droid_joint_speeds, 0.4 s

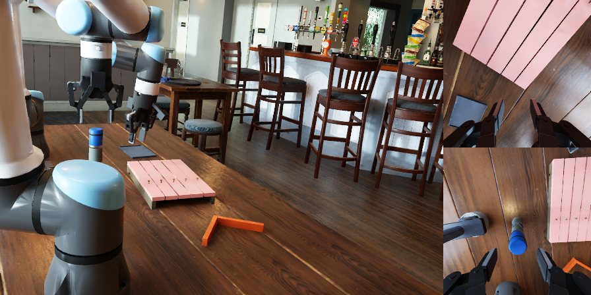R joints 55 -13 118 105 90 -25, 174 -29 999, 0 0 -100, 98 -17 0, 64. L joints 22 -2 125 115 94 141, 367 169 886, -10 11 -99, -87 -49 4, 43. Camera -118 -1096 1239, 52 81 -27, 85 -52 10

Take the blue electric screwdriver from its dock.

[0.00, 0.00, 0.00, 0.00, 0.00, 0.00, 0.25, -0.57, -0.38, 0.35, 0.22, -0.11, -0.58, 0.50]
